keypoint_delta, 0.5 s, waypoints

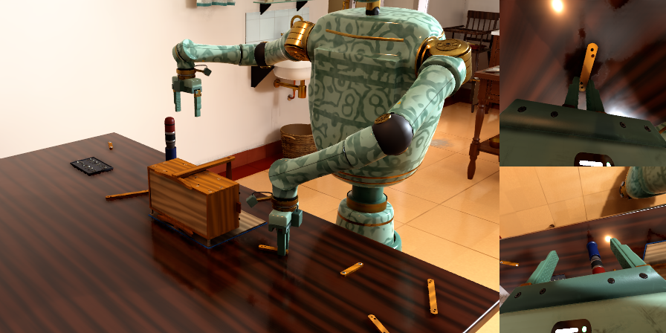R -218 553 2003, 1 100 -3, 72 -2 -70, 98. L 95 741 1334, 0 100 0, 35 0 94, 14. Base. Camera 757, 0 36 93, 100 -1 0

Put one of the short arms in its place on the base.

R524490427522513422526471474 L502457481477496521495501545
